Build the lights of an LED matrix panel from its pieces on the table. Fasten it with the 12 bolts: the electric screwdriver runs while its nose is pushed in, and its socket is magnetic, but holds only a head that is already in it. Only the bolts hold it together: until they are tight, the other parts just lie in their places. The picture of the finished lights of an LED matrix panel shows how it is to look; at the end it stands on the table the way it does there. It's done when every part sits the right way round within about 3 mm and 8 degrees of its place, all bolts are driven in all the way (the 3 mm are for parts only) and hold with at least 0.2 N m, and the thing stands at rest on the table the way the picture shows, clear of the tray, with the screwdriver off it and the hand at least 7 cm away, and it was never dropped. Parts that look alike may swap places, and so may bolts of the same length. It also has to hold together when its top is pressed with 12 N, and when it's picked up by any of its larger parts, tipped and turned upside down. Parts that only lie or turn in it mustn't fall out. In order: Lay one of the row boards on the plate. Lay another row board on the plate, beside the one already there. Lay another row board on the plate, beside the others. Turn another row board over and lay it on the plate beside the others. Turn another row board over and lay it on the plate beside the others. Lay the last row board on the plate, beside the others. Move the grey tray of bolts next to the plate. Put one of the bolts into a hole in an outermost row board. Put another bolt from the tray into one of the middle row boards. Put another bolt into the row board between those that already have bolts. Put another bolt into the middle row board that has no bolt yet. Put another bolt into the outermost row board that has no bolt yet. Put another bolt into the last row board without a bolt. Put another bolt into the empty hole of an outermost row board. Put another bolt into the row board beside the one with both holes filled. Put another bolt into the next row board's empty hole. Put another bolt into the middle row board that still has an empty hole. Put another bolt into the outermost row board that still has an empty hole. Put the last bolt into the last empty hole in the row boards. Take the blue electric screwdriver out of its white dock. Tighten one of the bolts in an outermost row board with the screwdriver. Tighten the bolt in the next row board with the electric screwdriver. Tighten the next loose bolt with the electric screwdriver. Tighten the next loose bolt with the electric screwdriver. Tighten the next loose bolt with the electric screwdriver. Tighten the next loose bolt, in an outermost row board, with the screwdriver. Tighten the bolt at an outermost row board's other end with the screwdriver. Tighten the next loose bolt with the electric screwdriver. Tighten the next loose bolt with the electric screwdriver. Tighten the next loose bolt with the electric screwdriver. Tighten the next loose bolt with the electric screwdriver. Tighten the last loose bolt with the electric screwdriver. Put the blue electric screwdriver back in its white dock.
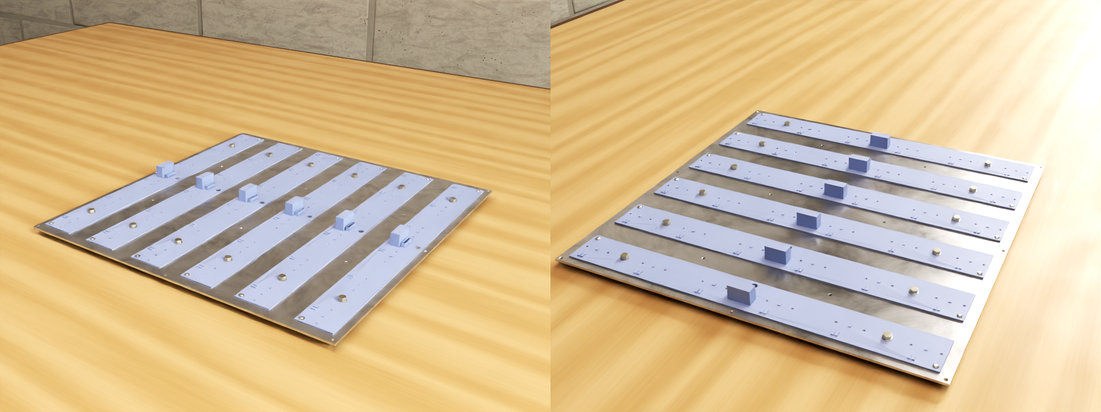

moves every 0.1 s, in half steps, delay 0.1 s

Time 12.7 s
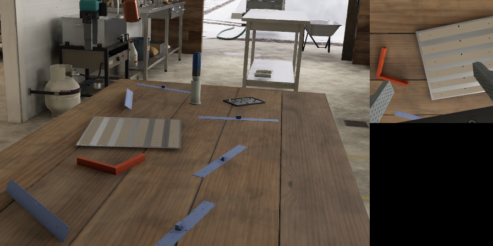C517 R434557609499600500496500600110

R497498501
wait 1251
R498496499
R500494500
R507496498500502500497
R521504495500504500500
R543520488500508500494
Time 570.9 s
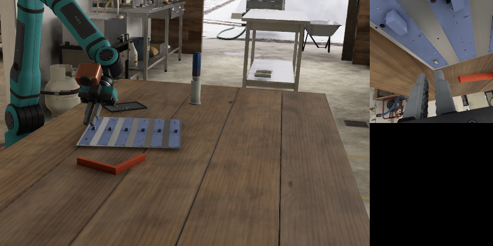C517 R429617619482572433597501475011

R515504644535524492500
R516502647535524492500
R520504648537524492500
R520504648536524490500
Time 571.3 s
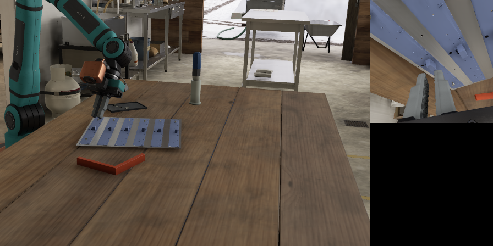C517 R431618638478583448594502465011

R515506649536524490500
R513506648536524488500
R511502647535522487500
R513498643535522485500
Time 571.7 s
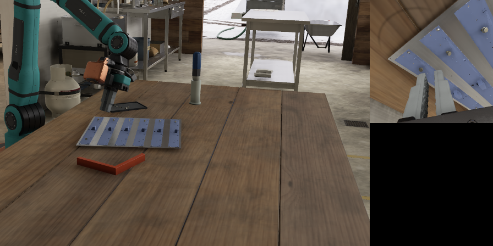C517 R434619665478593470588505452011

R513496642535522485500
R516496640535522485500
R520498642533522485500
R520502635532520484500
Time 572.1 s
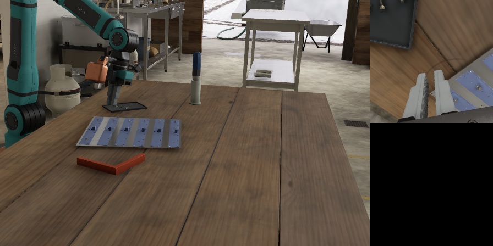C517 R436619685482598488583508444011

R516508623527520484500
R510518593522516487500
R505526562514510490500
R503530533
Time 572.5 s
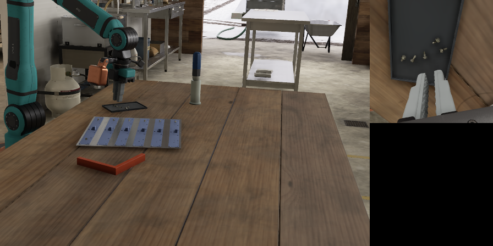C517 R439621706491599505577510436011

R501524515
R500514506
R499506502
hold
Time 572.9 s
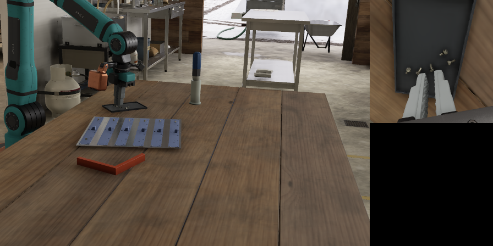C517 R440625709492599507576511436011

hold
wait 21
R497500501500502500500
R497502503
R497506503500504500500
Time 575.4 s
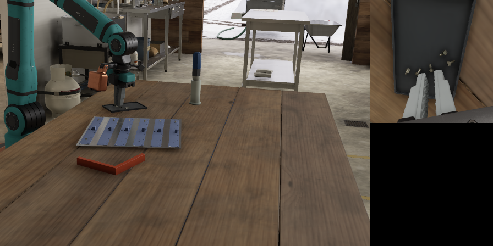C517 R440625709492599508576511435011

R499506504
R499506502500504500500
R500508500
R500508500
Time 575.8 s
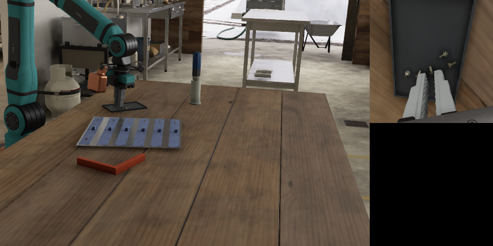C517 R440627709492599508574511434011

R498510499
R497508501
hold
hold
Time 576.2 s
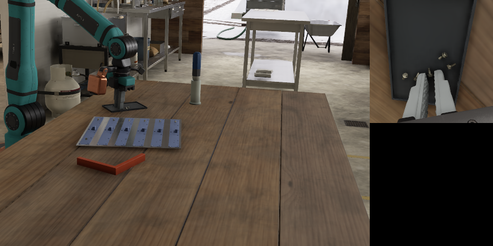C517 R440628709492599508574511434011

R497500501500500500489
hold
hold
hold
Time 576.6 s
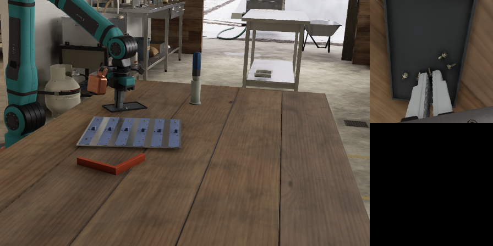C517 R440628709492599508574511434006

hold
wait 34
R499500502
R499490504
R499478504
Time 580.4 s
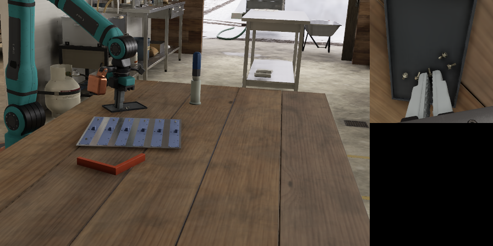C517 R440628709492599508574511434006

R497454503
R496434499
R496438483497496501500
R494454464492492505500
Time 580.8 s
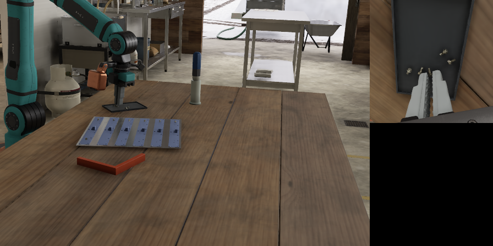C517 R440623709492599508574511434006

R499474429486486510500
R501486400478482513500
R503494377473478516500
R501498366468476516500
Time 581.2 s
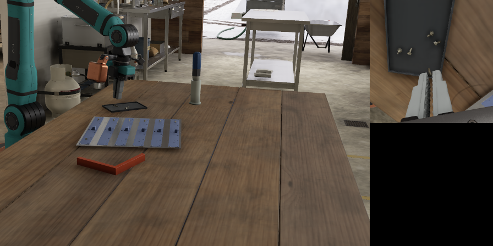C517 R439617700488599501578510438006

R501498360467476515500
R501500355465474515500
R499500353465474515500
R498500352463474514500
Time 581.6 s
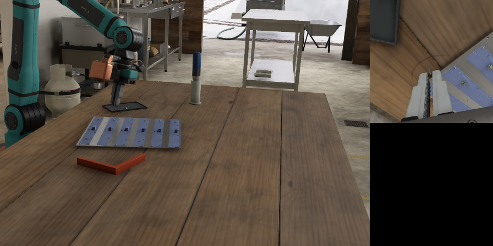C517 R440617680481597485584508446006

R497498354464474512500
R497494354464472512500
R496494356462472509500
R499492354463472508500
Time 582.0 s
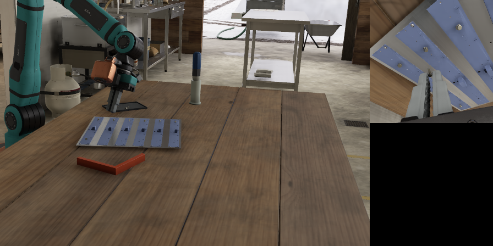C517 R440618656478591465590505457006

R502494356463472508500
R504494356462472505500
R503494360462472505500
R500496368464474504500
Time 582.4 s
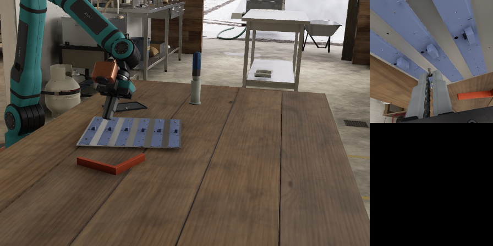C517 R440617630481580442596503473006

R503500390470478501500
R504508414477482500500
R504518448485488501500
R502528473
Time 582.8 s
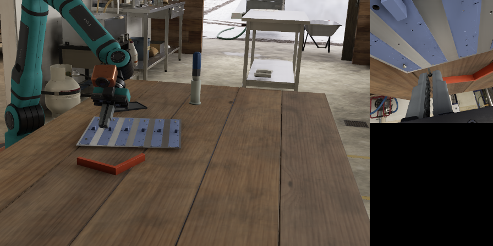C517 R441618610488568428599501485006

R502528490
R499520497498498499500
R499510502
hold
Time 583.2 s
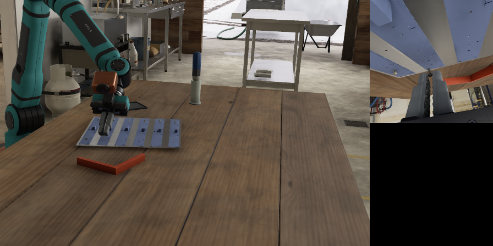C517 R441622607490566425599501488006

hold
hold
R497498501
hold
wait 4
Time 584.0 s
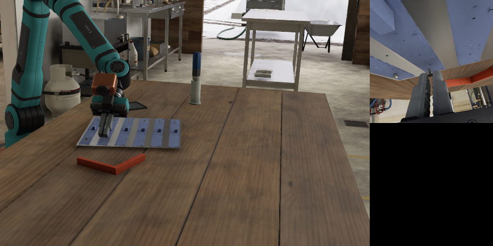C517 R441623607491566425599500488006

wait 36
R500498500
R500500500
R501502498
R501504498498500499500
R499504497
R498504499
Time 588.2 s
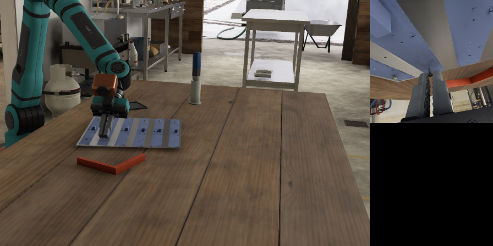C517 R442624606491565425599500488006

hold
R499502502
hold
hold
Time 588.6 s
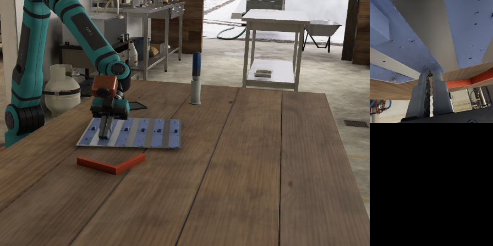C517 R442625606491565425599500488006

R500500500
hold
hold
R499500497
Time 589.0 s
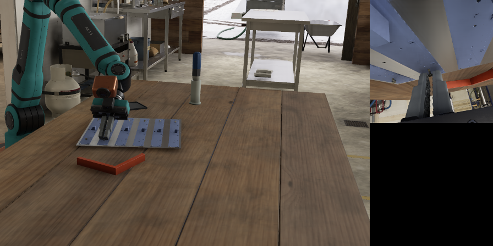C517 R442625606491565425599500488006

R498502499
hold
hold
hold
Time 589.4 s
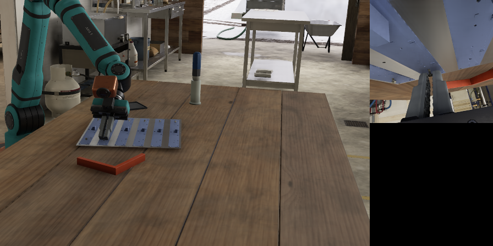C517 R442625606491565424599500488006

hold
R500500500
hold
hold
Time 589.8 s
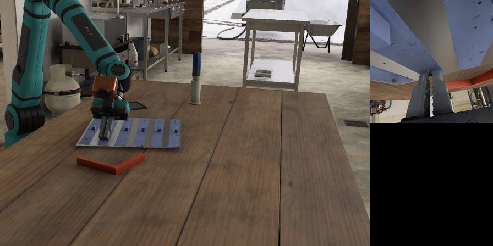C517 R442625606491565425599500488006

hold
hold
R498500499
hold
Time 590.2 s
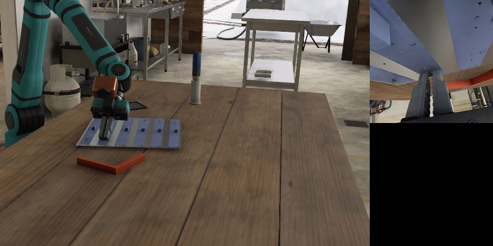C517 R442625606491565425599500488006

hold
hold
hold
hold
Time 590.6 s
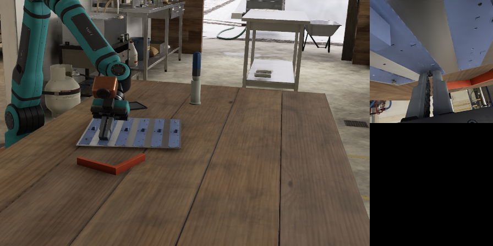C517 R442625606491565425599500488006

hold
hold
hold
hold
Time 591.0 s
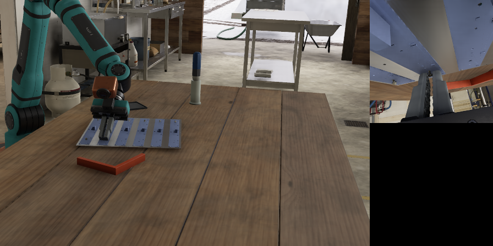C517 R442625606491565425599500488006

hold
hold
hold
hold
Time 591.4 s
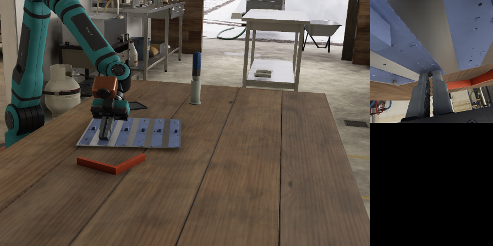C517 R442625606491565425599500488006

hold
hold
hold
hold
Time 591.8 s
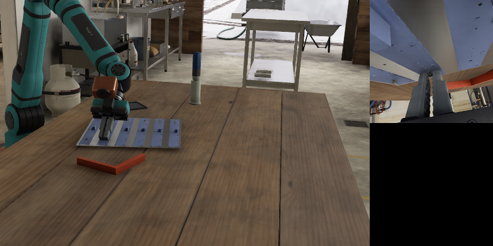C517 R442625606491565425599500488006

hold
hold
hold
hold
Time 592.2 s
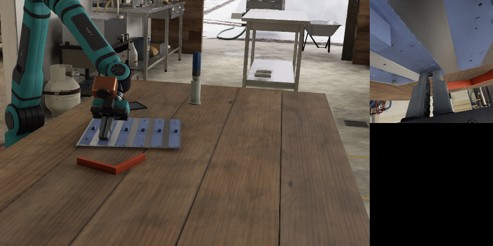C517 R442625606491565425599500488006

hold
hold
hold
hold
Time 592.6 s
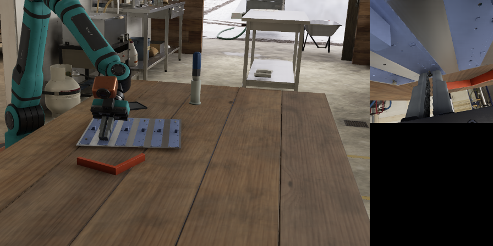C517 R442625606491565425599500488006

hold
hold
hold
hold
